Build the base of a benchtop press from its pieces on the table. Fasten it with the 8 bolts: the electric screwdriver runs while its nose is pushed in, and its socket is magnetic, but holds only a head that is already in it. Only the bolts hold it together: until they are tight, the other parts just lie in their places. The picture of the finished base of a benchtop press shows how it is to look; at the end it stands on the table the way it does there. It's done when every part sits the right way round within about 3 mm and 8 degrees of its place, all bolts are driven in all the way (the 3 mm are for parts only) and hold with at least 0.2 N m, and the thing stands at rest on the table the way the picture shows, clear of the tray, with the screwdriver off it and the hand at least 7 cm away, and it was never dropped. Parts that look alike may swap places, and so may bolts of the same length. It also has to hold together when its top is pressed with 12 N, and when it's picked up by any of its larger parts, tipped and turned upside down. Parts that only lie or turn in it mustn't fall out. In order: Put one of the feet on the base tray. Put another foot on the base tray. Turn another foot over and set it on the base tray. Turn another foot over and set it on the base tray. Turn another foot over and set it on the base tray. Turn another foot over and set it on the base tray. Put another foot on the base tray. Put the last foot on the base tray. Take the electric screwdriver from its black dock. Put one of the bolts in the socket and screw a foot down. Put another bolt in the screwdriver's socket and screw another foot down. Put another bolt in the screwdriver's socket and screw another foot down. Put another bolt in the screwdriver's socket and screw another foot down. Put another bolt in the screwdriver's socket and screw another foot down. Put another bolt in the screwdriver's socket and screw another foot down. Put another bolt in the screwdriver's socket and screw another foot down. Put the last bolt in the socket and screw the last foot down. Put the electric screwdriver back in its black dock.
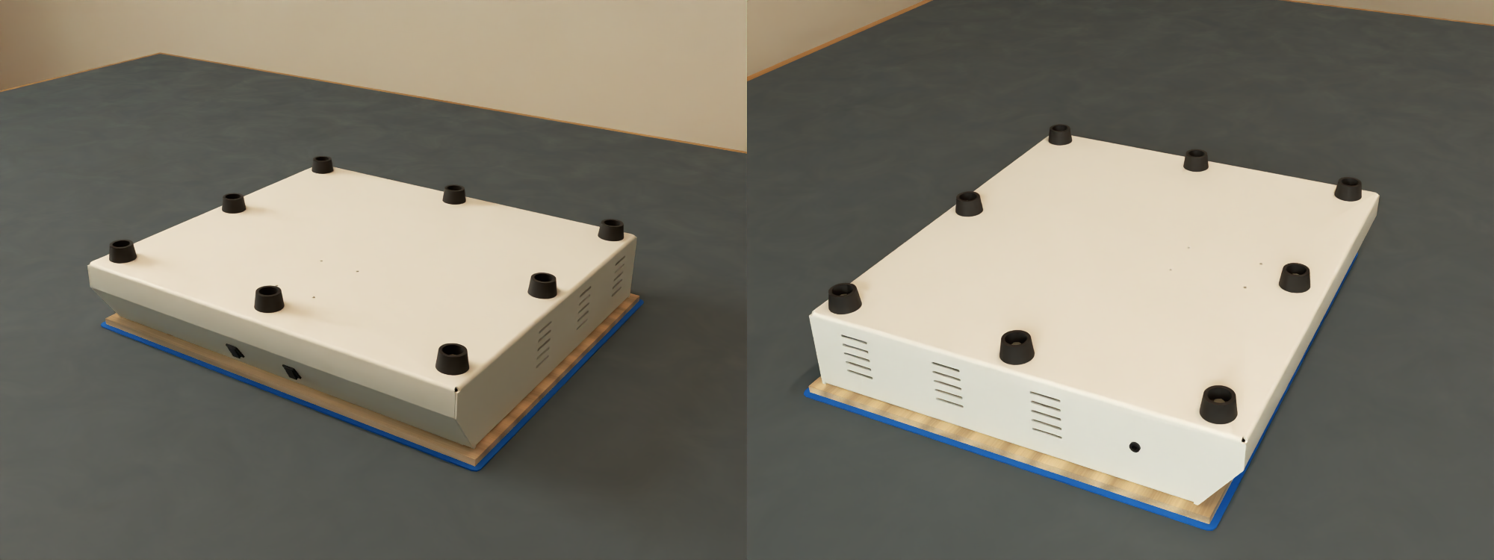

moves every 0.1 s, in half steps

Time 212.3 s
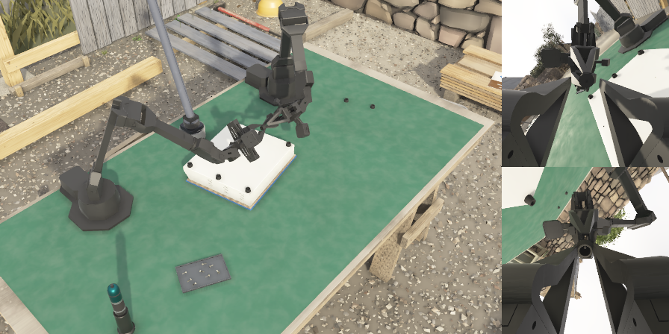C542 R510771595571502570454426549018 L513772598432502426448570550034

R461450484496478498500 L564486564499498480500
R444452493490464505500 L576494576502496472500
R429462508479452515500 L585500589504494464500
R416470527467442520500 L593508597508492458500
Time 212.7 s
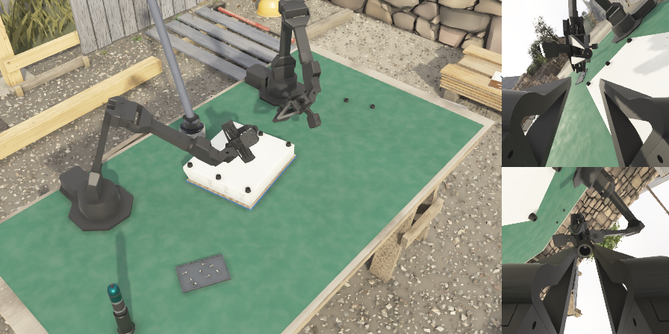C542 R503771594559511580453424545018 L524774609434513426457575551034

R411474547455436521500 L594514604511492455500
R411484557445434523500 L596520606513490453500
R416500559436436524500 L596524606513490453500
R420508562429442524500 L596526606515490453500
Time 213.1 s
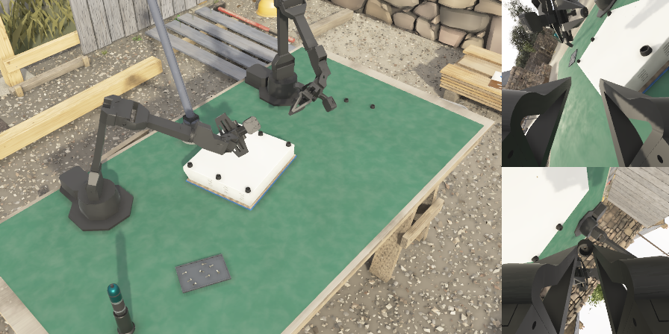C542 R489774601524541588453426548018 L539778625443534425473579555034

R429512558423448522500 L594526606519490453500
R435516552419458517500 L596524606521488455500
R439520549415466511500 L600522604525488455500
R445520543414476503500 L604522604527490455500
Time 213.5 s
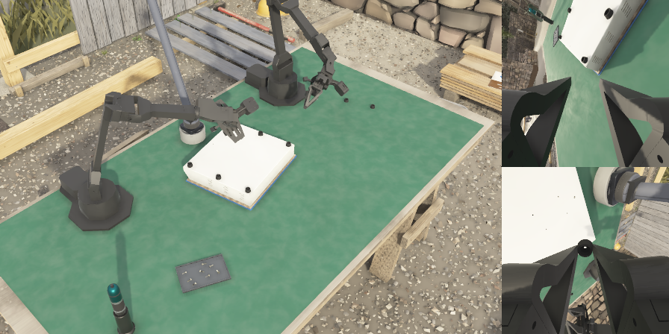C542 R477779610496576565450443564018 L554783641458554427489577563034

R454522537412484493500 L602524606532490460500
R460524530419492485500 L602526606536492462500
R469530522429498480500 L604526606540494466500
R477532515443500477500 L604530608544496468500
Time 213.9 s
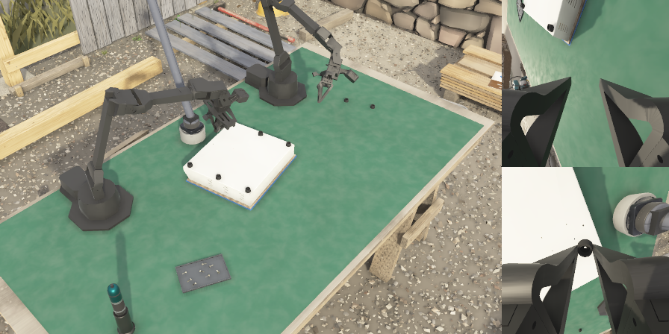C542 R469785615494597523445477580018 L570789658474574438500564577034

R485532509461500480500 L604530610546498471500
R490530505475500485500 L604534610548500473500
R496522504 L604534612550502473500
R498512504 L604538610552504473500
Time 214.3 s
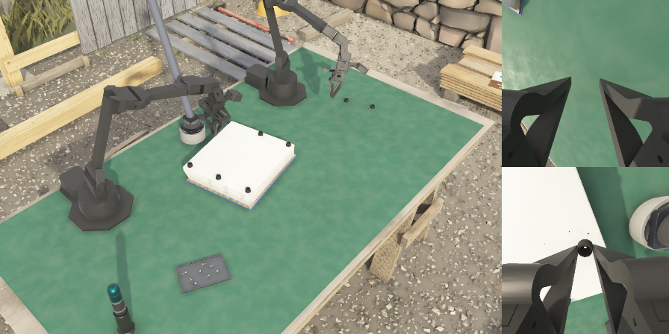C542 R467791616502600505444497583018 L584796676485590460508541591034

L602538608552506473500
L594542600548508475500
R500494504 L579548589543510476500
L562550574535512480500
